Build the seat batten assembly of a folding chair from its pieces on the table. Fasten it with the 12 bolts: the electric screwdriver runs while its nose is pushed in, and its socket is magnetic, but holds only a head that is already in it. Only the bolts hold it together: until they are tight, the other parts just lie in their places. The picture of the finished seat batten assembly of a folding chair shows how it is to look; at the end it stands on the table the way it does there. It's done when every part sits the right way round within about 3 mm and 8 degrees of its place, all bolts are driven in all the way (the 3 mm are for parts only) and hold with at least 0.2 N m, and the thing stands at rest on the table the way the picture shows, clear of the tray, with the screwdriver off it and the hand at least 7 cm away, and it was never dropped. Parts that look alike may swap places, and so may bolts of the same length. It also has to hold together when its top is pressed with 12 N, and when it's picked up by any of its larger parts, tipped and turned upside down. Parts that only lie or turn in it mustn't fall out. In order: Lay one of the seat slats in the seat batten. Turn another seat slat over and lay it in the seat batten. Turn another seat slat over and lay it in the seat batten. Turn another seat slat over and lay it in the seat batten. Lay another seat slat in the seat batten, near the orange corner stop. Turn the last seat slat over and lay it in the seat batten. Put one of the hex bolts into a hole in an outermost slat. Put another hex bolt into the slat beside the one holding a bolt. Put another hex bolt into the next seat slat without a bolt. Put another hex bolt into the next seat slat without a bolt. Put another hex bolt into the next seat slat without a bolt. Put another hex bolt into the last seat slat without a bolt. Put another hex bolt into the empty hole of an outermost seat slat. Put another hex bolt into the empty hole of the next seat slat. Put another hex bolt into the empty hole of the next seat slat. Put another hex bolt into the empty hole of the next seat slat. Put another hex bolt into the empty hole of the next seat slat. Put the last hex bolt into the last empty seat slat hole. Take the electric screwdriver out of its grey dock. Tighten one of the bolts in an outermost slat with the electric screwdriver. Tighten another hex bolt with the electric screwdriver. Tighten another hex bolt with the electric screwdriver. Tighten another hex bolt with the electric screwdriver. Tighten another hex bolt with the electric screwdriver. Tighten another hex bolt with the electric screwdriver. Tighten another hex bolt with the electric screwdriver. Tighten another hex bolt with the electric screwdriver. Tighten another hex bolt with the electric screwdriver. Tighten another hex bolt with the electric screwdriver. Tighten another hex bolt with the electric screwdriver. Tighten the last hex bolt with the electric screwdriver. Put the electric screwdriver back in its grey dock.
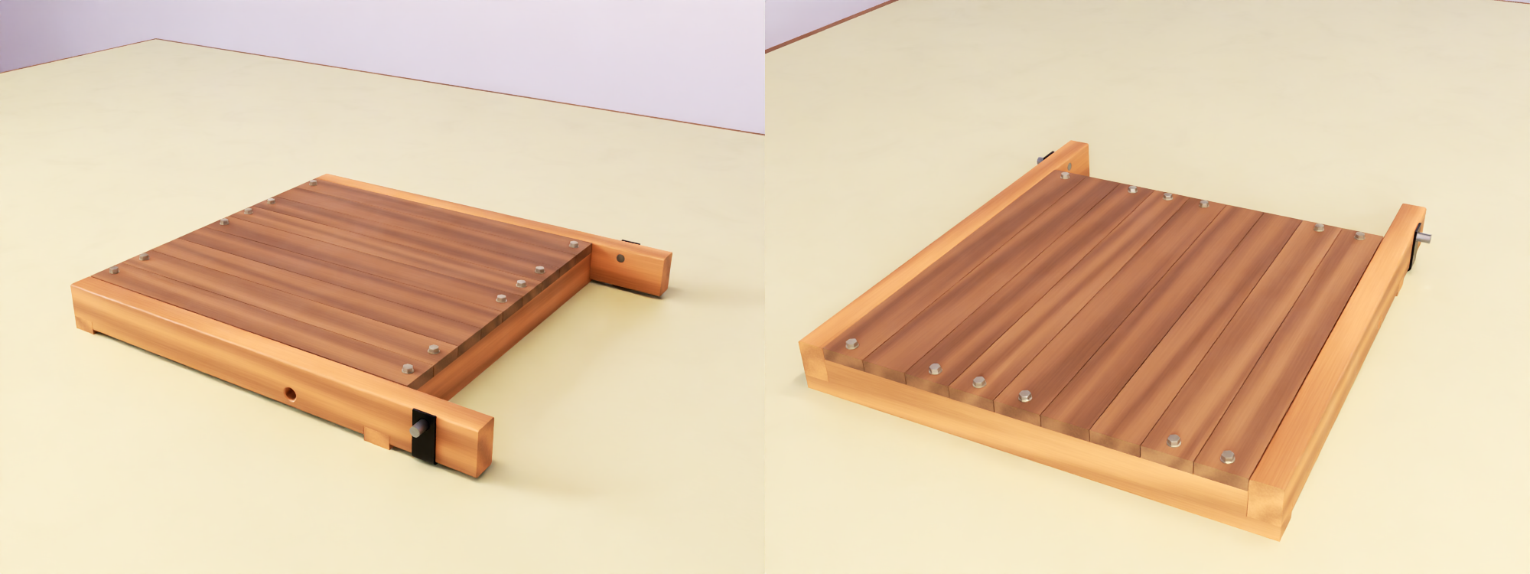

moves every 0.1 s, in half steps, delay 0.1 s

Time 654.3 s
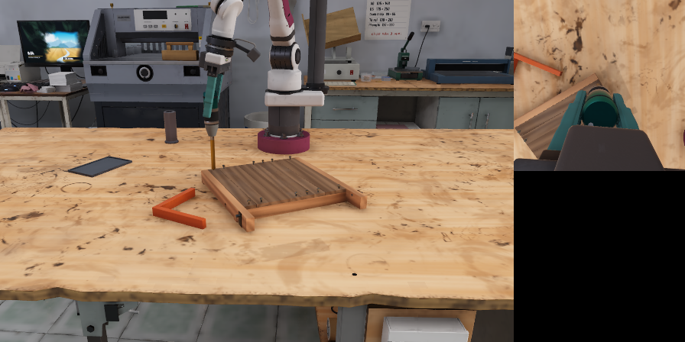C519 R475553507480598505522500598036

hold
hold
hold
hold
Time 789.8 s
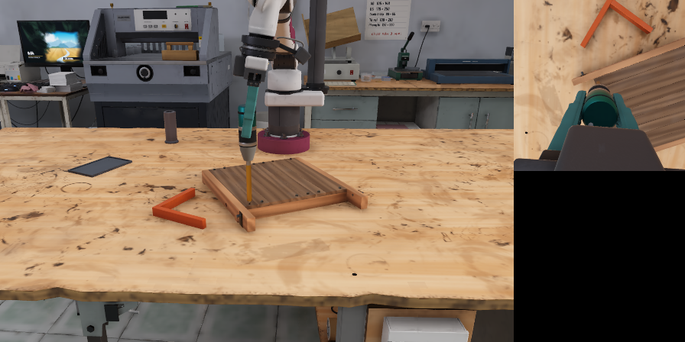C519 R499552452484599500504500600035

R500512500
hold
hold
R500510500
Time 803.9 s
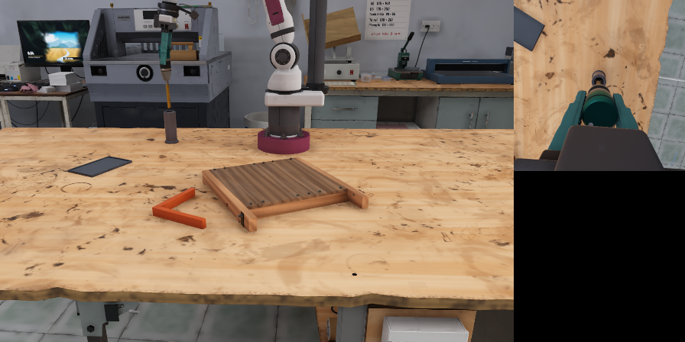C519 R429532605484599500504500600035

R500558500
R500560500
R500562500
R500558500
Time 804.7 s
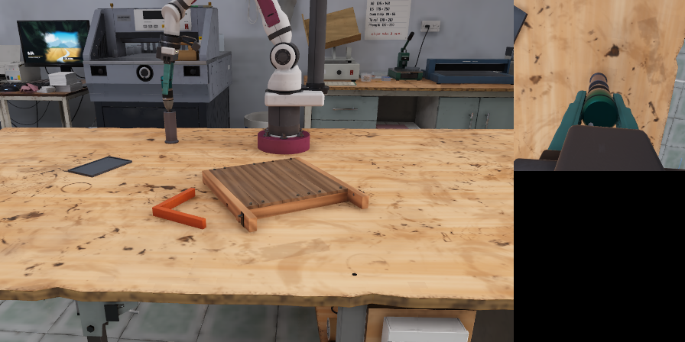C519 R429556605484599501504500600035

R500514500
R500508500
hold
R497502499500500500527
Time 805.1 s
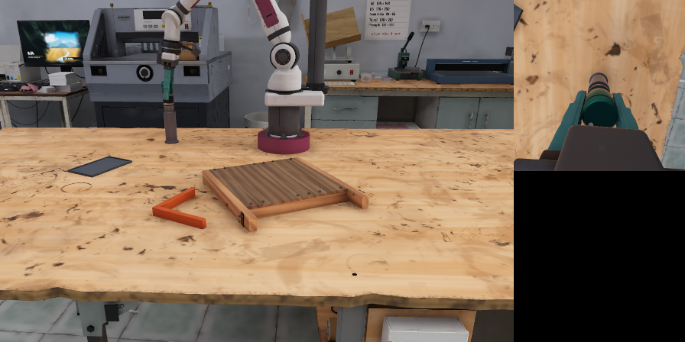C519 R430559605485599501504500600035

hold
hold
hold
hold
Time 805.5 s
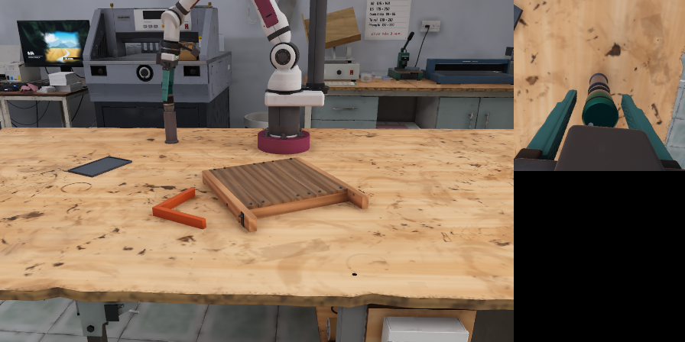C519 R429560605485599501504500600062

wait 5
R500498500
R500486500
R500470500
R500450500
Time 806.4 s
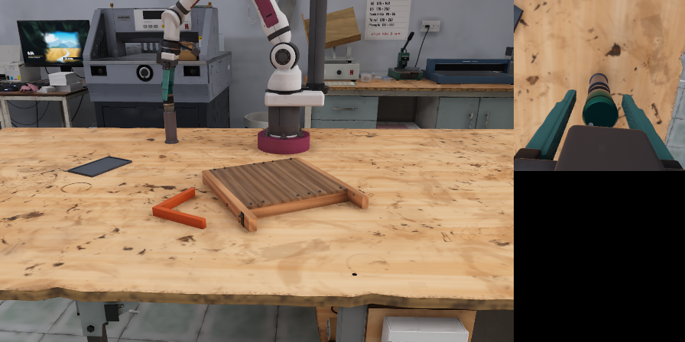C519 R429559605485599501504500600062

R500434500
R500428500
R500434500
R500450500500500500500
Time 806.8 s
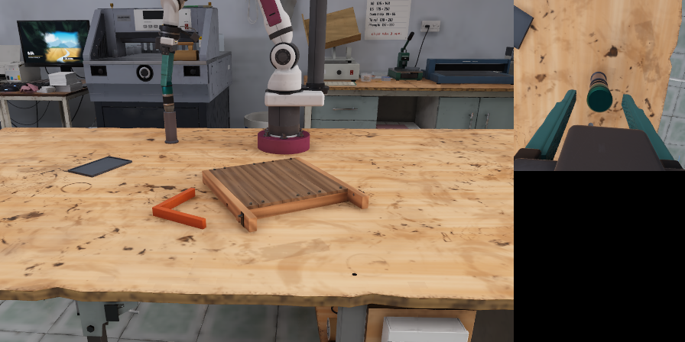C519 R429546605485599501504500600062

R499466498
R499482498
R500494500
hold
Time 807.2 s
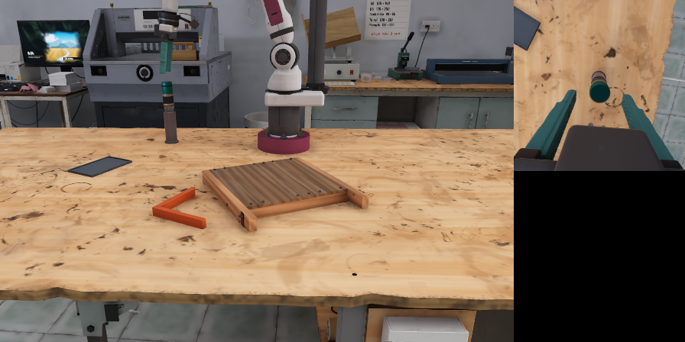C519 R429538605485599501504500600062

hold
hold
hold
hold
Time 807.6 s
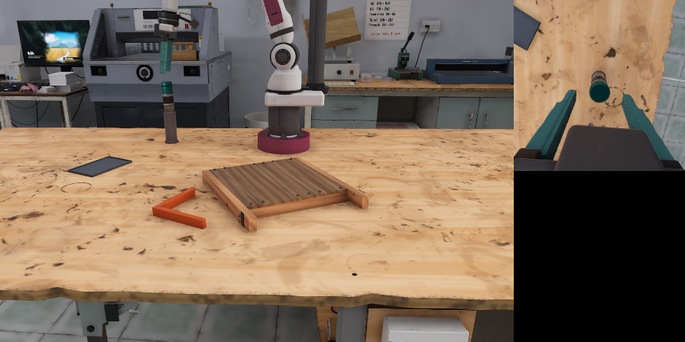C519 R429538605485599501504500600062

hold
hold
hold
hold
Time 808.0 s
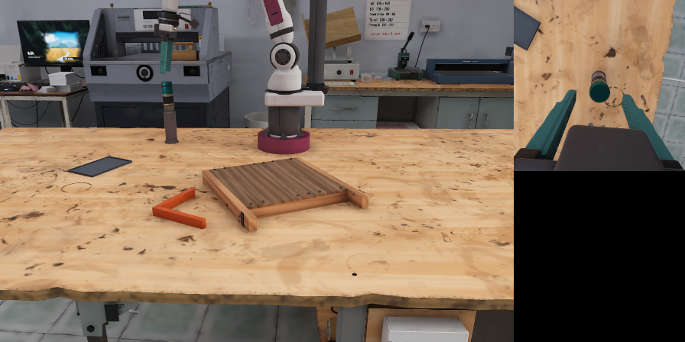C519 R429538605485599501504500600062

done
